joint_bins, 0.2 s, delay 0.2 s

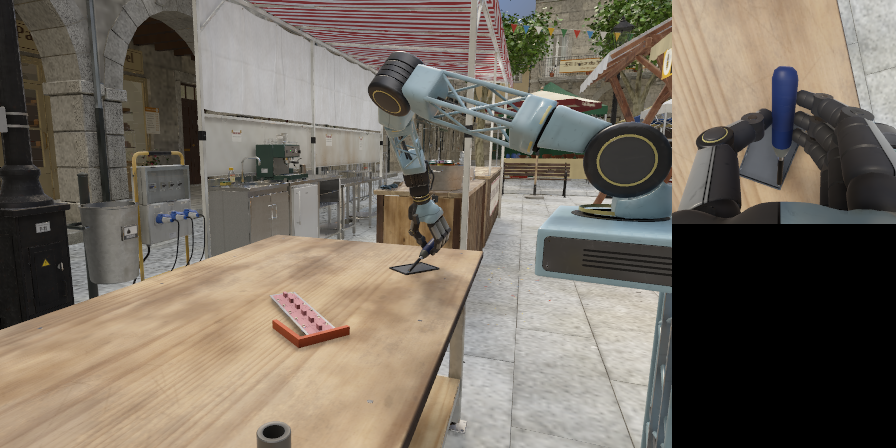R joints -2 67 -58 97 55 37 116, 609 -513 841, -7 -38 -92, -99 17 0, 25, tips 0 -26 175, 30 22 178, 0 22 178, -30 22 178. Torso joints 516. Base. Camera 82 1012 1177, 51 -84 -16, -86 -52 0

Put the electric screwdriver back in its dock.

129 128 128 127 128 128 128 17 128 128 128 128 128 128 128 128 128 128 128 128 128 128 128 128
